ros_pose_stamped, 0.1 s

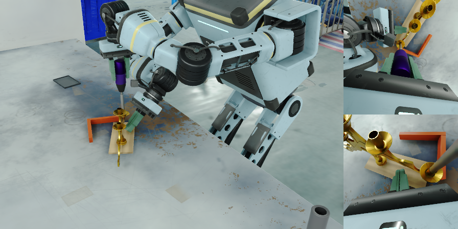R 519 5 781, 72 2 -70, 3 -100 0, 0. L 510 -59 951, -1 3 -100, 98 -17 -1, 36. Base. Camera 1000 1012 1442, -48 -73 -48, -84 54 1
right_pose: {position: {x: 0.5186, y: 0.0050, z: 0.7813}, orientation: {x: -0.921, y: -0.012, z: -0.389, w: 0.007}}
right_gripper: {position: 0.0000}
left_pose: {position: {x: 0.5100, y: -0.0589, z: 0.9513}, orientation: {x: -0.766, y: -0.643, z: -0.006, w: 0.012}}
left_gripper: {position: 0.0365}
base: {forward: 0.0000, left: 0.0000, turn_left: 0.000}

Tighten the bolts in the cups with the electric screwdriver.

right_pose: {position: {x: 0.5183, y: 0.0044, z: 0.7754}, orientation: {x: -0.924, y: -0.012, z: -0.383, w: 0.005}}
right_gripper: {position: 0.0050}
left_pose: {position: {x: 0.5108, y: -0.0592, z: 0.9511}, orientation: {x: -0.765, y: -0.644, z: -0.006, w: 0.011}}
left_gripper: {position: 0.0003}
base: {forward: -0.0002, left: 0.0000, turn_left: 0.000}
